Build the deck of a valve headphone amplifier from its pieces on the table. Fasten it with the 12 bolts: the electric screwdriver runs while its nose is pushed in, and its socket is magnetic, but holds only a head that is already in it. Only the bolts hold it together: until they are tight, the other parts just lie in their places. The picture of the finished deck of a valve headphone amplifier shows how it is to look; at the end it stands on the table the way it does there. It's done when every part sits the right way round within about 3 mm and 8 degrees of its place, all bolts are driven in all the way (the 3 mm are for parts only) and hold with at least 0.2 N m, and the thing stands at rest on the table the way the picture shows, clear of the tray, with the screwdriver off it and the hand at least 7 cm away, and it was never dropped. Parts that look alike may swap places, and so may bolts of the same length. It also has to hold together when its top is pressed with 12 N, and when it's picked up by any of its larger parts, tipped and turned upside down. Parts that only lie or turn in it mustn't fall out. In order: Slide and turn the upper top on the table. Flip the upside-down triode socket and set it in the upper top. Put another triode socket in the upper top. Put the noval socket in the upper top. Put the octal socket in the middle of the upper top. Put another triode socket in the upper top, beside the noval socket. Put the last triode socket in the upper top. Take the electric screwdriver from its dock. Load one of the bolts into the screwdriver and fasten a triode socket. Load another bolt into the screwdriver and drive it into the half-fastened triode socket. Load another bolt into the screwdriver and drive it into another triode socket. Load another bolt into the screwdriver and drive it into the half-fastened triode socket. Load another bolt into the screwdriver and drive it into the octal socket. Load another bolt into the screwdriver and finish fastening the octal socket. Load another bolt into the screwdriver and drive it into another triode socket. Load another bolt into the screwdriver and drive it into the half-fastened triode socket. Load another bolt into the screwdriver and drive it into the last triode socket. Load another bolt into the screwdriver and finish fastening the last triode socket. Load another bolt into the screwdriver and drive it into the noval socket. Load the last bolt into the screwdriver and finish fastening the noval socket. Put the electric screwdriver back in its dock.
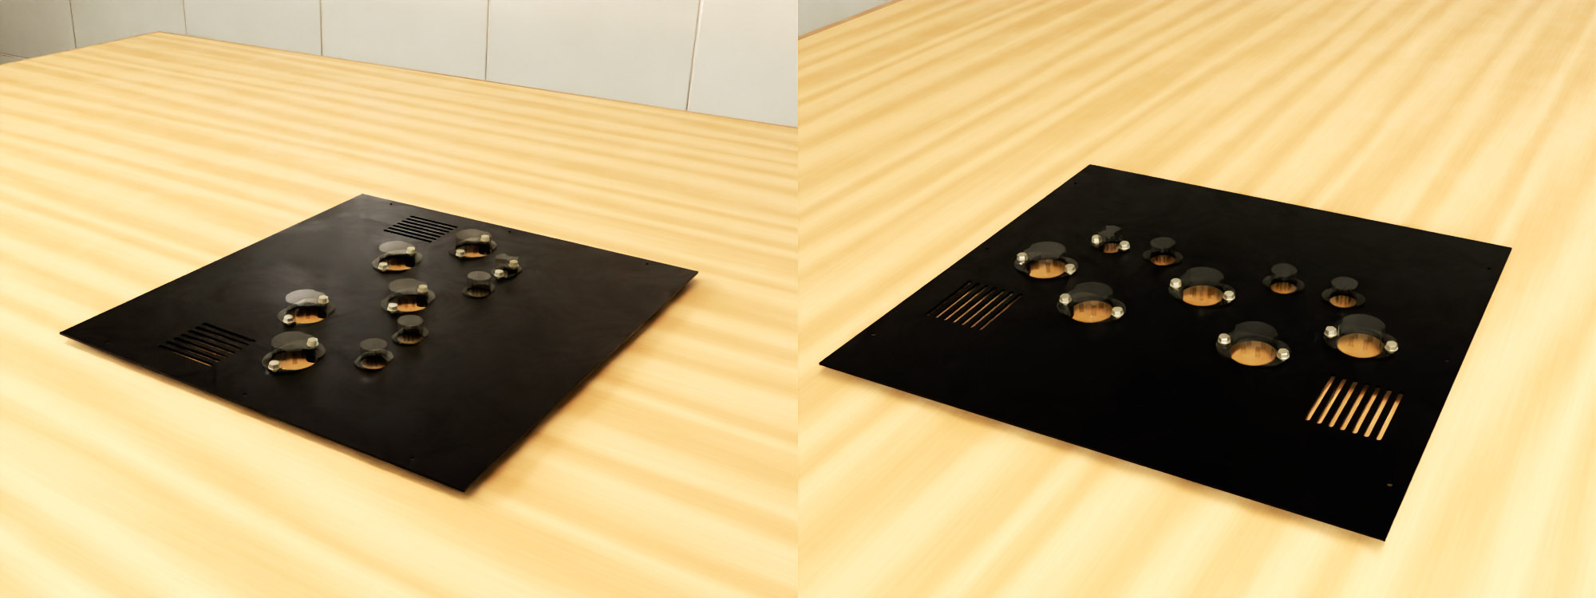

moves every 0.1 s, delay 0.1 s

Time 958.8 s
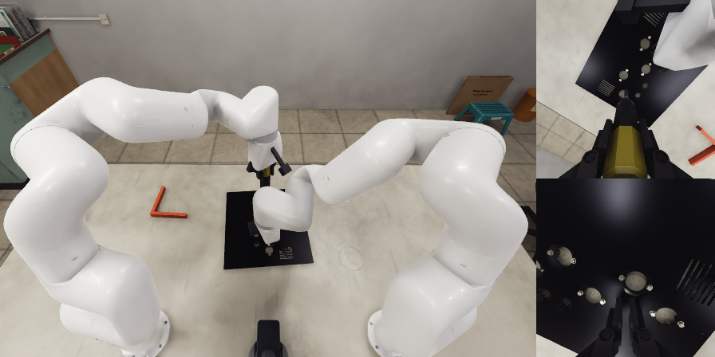C549 R496699356498598520534520408008e563569307 L495658389501600501422501437033e428569310

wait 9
L500501500
L500504500
L500506500
L500508500
hold
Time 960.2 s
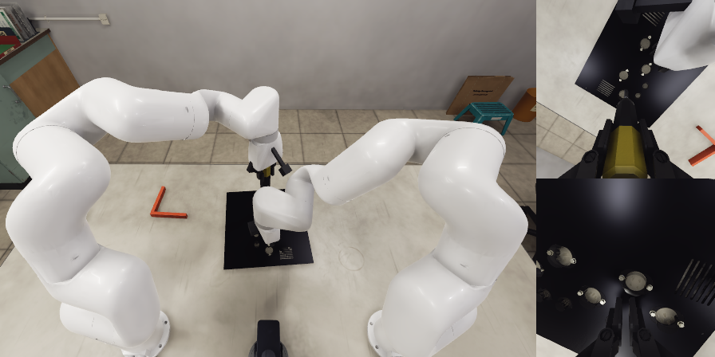C549 R496699356498598520534520408008e563569307 L496658389501600500422501437033e428569311

hold
L499506499
hold
hold
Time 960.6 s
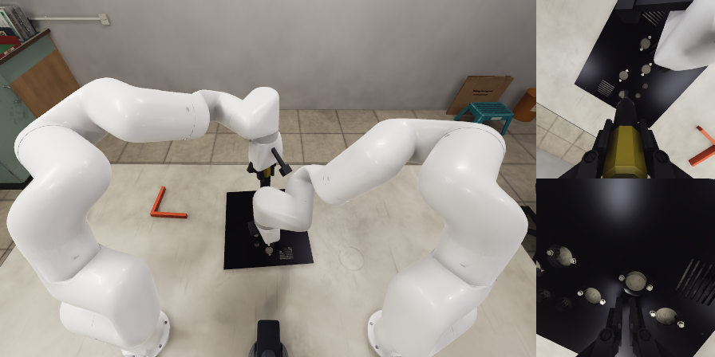C549 R496699356498598520534520408008e563569307 L496659389501600500422501437033e428569311

hold
L500507500
hold
hold
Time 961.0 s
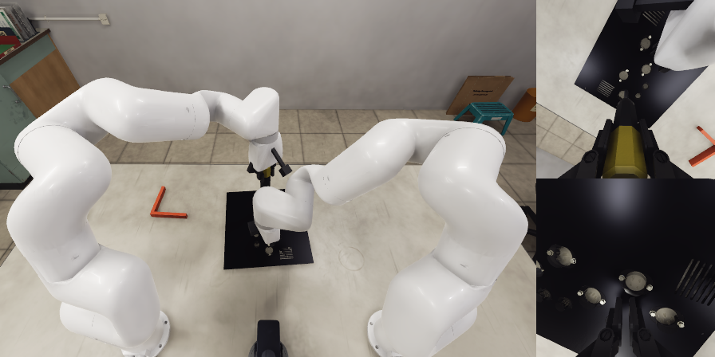C549 R496699356498598520534520408008e563569307 L496659390500600500422500437033e428569311

L499506499
hold
L499506499
hold
